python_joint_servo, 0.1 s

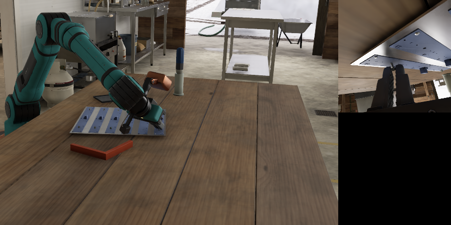R joints 56 41 67 46 93 -117, 696 -662 27, 45 62 -64, -81 59 0, 6. Base. Camera 667 -2103 502, 4 96 -29, 100 -3 3
arm.servo_j([0.983, 0.711, 1.169, 0.803, 1.624, -2.036])
arm.gripper.move(0.006)
base.move(0.000, 0.000, 0.000)

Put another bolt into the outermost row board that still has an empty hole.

arm.servo_j([0.981, 0.712, 1.171, 0.802, 1.621, -2.036])
arm.gripper.move(0.000)
